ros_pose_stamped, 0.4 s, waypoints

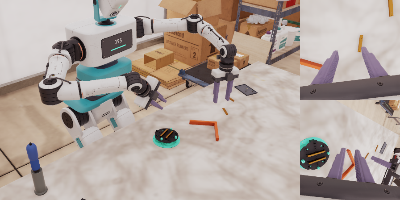R 449 -37 159, -1 71 -71, 0 71 71, 24. L 574 293 86, 0 0 -100, 47 88 0, 60. Base. Camera 1202 -1010 911, -55 66 -51, 76 65 1
right_pose: {position: {x: 0.4491, y: -0.0367, z: 0.1590}, orientation: {x: 0.001, y: -0.924, z: -0.382, w: 0.005}}
right_gripper: {position: 0.0239}
left_pose: {position: {x: 0.5740, y: 0.2934, z: 0.0859}, orientation: {x: 0.241, y: 0.971, z: -0.001, w: 0.000}}
left_gripper: {position: 0.0599}
base: {forward: 0.0000, left: 0.0000, turn_left: 0.000}

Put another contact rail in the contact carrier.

right_pose: {position: {x: 0.4489, y: -0.0369, z: 0.1586}, orientation: {x: -0.003, y: -0.924, z: -0.383, w: 0.003}}
left_pose: {position: {x: 0.5910, y: 0.3289, z: 0.0679}, orientation: {x: 0.361, y: 0.933, z: 0.003, w: 0.003}}
